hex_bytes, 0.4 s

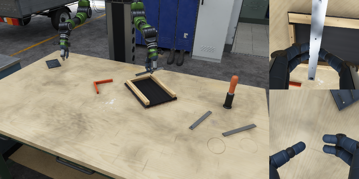R -523 672 1502, -11 99 -9, -4 8 100, 32, tips 0 -25 129, 12 24 131, -12 24 131. L 100 644 1261, -8 100 1, 42 4 -91, 14, tips 0 16 144, 12 -15 145, -12 -15 146. Base. Camera 764, 0 53 85, 100 0 0

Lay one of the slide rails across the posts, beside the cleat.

800800800800800800BF780080080080080080080080080072776293F7F57877E9FFF800800800800800800800800800800800800
